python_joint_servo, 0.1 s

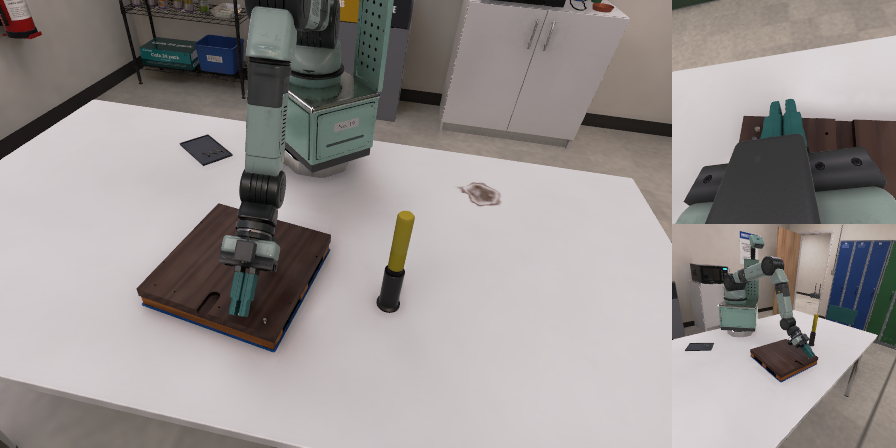R joints -48 63 -1 97 -1 -33 1, 447 462 82, 53 59 -61, 74 -67 0, 6. Camera 597 930 684, -45 -62 -65, -83 55 5
arm.servo_j([-0.842, 1.107, -0.012, 1.693, -0.009, -0.578, 0.017])
arm.gripper.move(0.006)

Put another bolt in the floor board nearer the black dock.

arm.servo_j([-0.847, 1.105, -0.018, 1.715, -0.011, -0.587, 0.024])
arm.gripper.move(0.003)
